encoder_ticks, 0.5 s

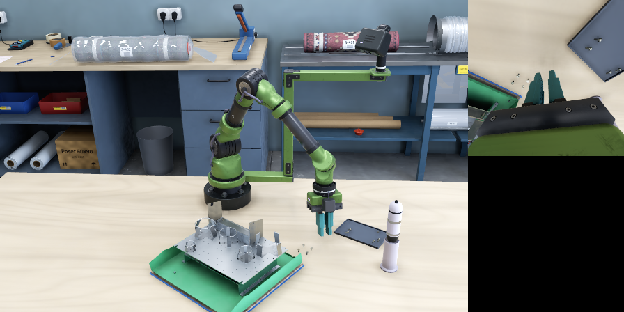R joints -35 30 25 112 -43 44 51, 255 333 46, 16 4 -99, -31 95 -2, 15. Camera 1553 246 907, -90 -13 -42, -12 99 -4
1648,2388,2334,3318,1561,2552,2631,15

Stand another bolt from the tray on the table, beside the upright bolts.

1671,2468,2465,3232,1531,2644,2192,15
